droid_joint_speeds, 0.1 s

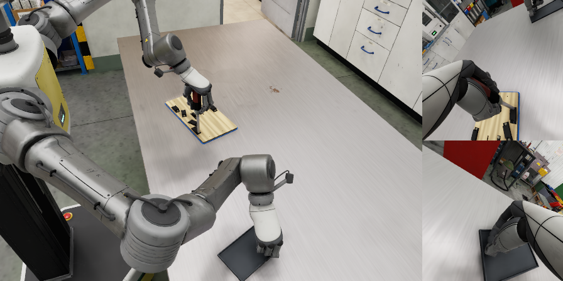R joints 58 68 -78 101 59 -99 150, 606 -486 5, 4 0 -100, -18 -98 -1, 0, tips 19 44 122, 20 56 123, 7 48 69, -11 45 62. L joints 102 52 -112 129 43 -43 82, 554 27 129, 0 5 -100, -76 65 3, 20, tips 15 -30 134, 26 -65 134, 7 -66 135, -11 -47 60. Torso joints 627. Base. Camera 327 -848 794, 22 70 -67, 95 -30 0

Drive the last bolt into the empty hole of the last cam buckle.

[0.00, 0.00, 0.00, 0.00, 0.00, 0.00, 0.00, 1.00, 0.000, 0.000, 0.000, 0.000, 0.000, 0.000, 0.000, 0.000, 0.000, 0.000, 0.000, 0.000, -0.01, -0.02, 0.00, -0.02, 0.00, 0.00, 0.00, 0.96, 0.000, 0.000, 0.000, 0.000, 0.000, 0.000, 0.000, 0.000, 0.000, 0.000, 0.000, 0.000, 0.000, 0.000, 0.000, 0.00]
